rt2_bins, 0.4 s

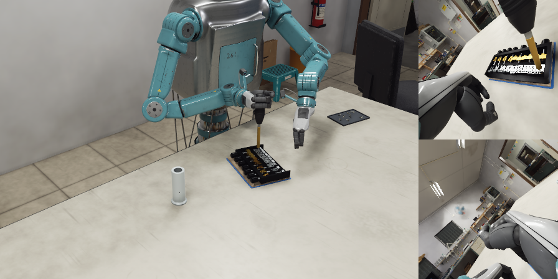R 482 -149 221, 86 50 12, 49 -87 7, 0, tips 37 64 102, 19 34 73, 6 33 72. L 540 -101 54, 0 0 -100, -59 81 0, 3, tips 18 -34 107, 18 -60 108, 6 -43 74. Base. Camera 1350 -1232 823, -65 58 -48, 67 75 0

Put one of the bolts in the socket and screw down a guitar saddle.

0 124 128 127 128 128 128 255 128 128 128 128 128 128 128 128 128 128 128 128 128 128 128 250 128 128 128 128 128 128 128 128 128 128 128 128
